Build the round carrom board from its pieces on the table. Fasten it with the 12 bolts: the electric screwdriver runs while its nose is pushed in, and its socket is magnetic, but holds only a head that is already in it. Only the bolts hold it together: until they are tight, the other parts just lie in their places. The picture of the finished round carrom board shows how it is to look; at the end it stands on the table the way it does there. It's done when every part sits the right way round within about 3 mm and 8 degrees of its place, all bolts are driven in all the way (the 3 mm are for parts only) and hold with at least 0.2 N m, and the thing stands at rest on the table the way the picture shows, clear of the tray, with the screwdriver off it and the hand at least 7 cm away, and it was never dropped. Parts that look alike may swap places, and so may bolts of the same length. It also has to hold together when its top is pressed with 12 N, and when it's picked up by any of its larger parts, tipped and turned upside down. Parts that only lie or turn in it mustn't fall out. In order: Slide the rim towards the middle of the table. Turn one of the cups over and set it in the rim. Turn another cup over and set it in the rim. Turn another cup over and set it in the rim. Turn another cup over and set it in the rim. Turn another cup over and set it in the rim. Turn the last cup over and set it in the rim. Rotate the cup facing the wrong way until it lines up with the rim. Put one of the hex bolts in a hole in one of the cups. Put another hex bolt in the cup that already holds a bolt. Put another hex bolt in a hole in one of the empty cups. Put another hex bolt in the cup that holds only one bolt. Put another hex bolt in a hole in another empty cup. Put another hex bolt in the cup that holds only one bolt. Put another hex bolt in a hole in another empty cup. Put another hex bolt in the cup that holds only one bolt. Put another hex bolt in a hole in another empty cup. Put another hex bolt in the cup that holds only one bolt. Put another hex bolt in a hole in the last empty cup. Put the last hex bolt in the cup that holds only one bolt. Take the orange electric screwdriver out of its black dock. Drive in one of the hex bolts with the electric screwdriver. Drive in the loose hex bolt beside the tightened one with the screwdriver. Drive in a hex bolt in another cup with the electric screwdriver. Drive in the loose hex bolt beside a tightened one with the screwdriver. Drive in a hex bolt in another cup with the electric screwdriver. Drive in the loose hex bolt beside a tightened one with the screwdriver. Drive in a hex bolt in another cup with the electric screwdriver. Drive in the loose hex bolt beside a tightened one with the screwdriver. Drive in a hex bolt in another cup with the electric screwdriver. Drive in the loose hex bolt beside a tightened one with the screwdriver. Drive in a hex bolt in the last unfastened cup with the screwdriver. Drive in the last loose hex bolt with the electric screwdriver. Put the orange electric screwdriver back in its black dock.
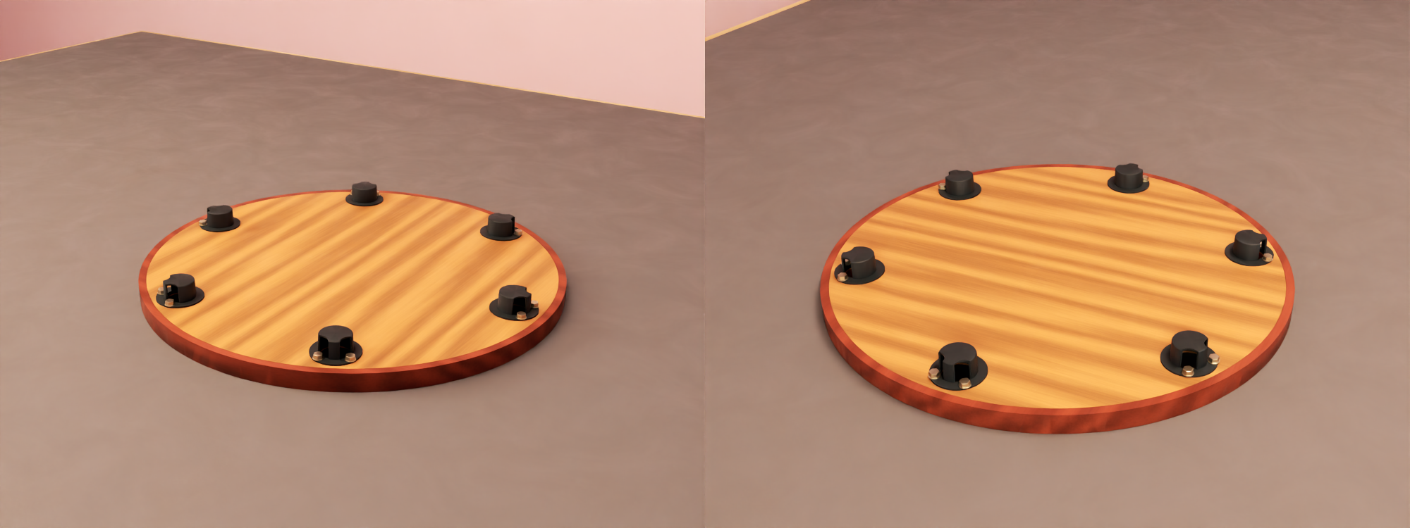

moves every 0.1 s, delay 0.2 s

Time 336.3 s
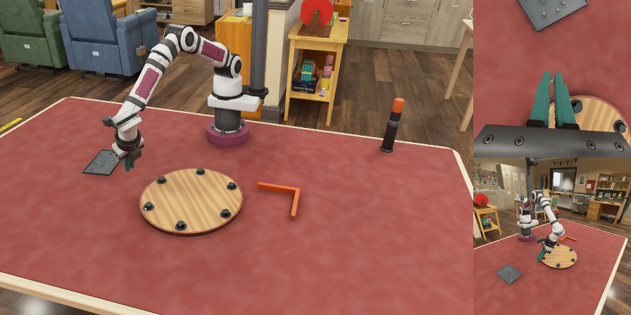C533 R421667486481589542570483570006

R516500471486490489500
R516500471486489489500
R516501470487489489500
R515503471487490490500
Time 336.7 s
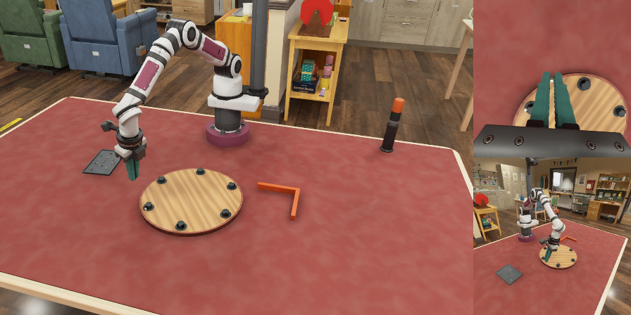C533 R429667473491598519554488583006

R515506472487491490500
R512513478490492492500
R509519485493494494500
R505520491495497496500
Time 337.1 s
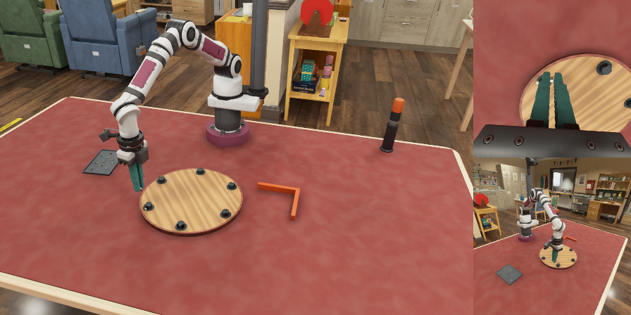C533 R434668462501600504542496590006

R501516496
R500510499
R500504500
hold
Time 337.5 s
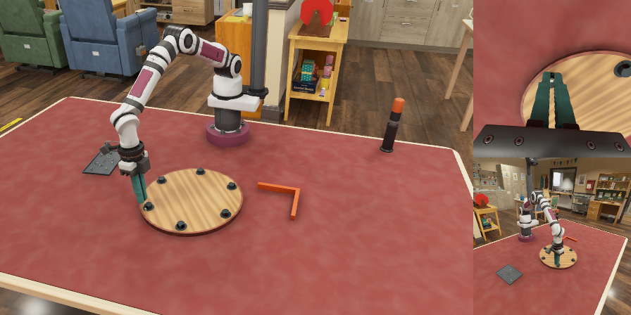C533 R436676459506600499539499592006

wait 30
R500501500
R499502500
R499503500
R499503500
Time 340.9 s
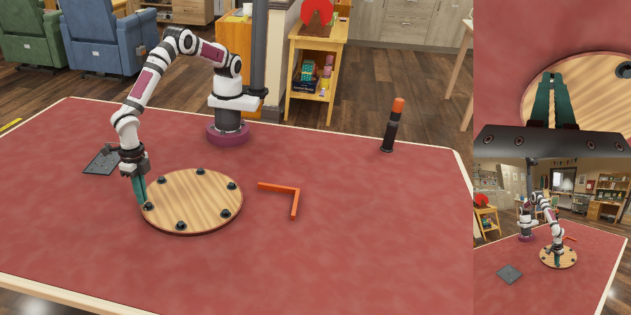C533 R436676459506600499539499592006

R499503500
hold
R500502500
R500502500
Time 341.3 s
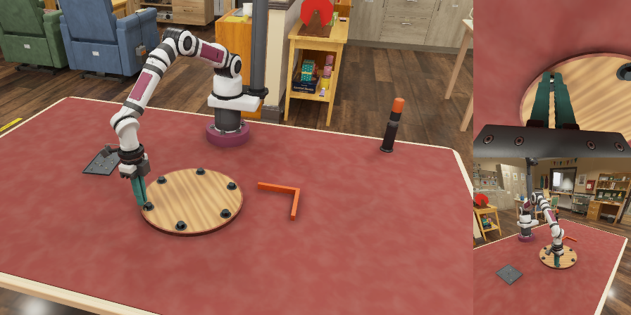C533 R435678459506600499539499592006

R500502500
hold
R501501500
hold
